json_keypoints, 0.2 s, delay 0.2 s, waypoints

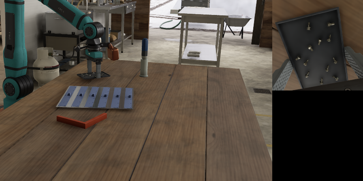R 523 -238 32, 0 0 -100, -48 88 0, 96. Base. Camera 667 -2103 502, 4 96 -29, 100 -3 3
{"arm": {"points": [523.1, -238.4, 152.2, 551.3, -289.0, 32.2, 495.7, -187.5, 32.2]}, "base": [0.0, 0.0, 0.000]}

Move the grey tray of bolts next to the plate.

{"arm": {"points": [515.2, -234.2, 137.1, 539.5, -279.5, 16.7, 489.1, -187.6, 17.5]}, "base": [-0.3, 0.2, 0.000]}
